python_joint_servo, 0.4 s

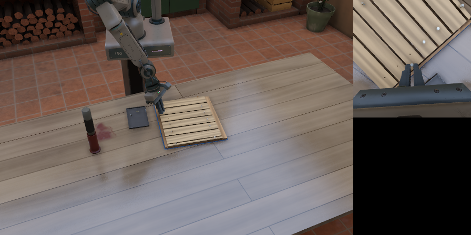R joints 20 57 34 122 -101 14 41, 488 122 56, 14 24 -96, 84 -54 -1, 6. Torso joints 605. Base. Camera 1711 55 1097, -74 8 -66, 12 99 0
arm.servo_j([0.351, 1.002, 0.598, 2.130, -1.767, 0.252, 0.718])
arm.gripper.move(0.006)
torso.move(0.605)
base.move(0.000, 0.000, 0.000)

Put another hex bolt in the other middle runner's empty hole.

arm.servo_j([0.615, 1.256, 0.837, 2.149, -2.277, 0.379, 0.933])
arm.gripper.move(0.004)
